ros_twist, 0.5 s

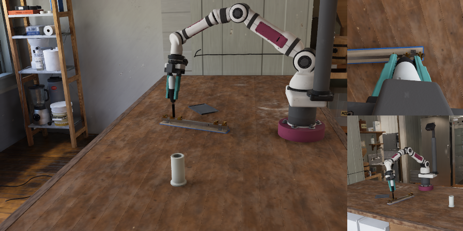R 521 -70 129, 10 23 -97, 91 -41 0, 30. Camera 206 1356 516, 20 -93 -31, -98 -20 -4

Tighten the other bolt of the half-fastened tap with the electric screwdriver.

twist: {linear: {x: -0.001, y: -0.002, z: -0.004}, angular: {x: 0.00, y: 0.00, z: 0.00}}
gripper: {position: 0.000}
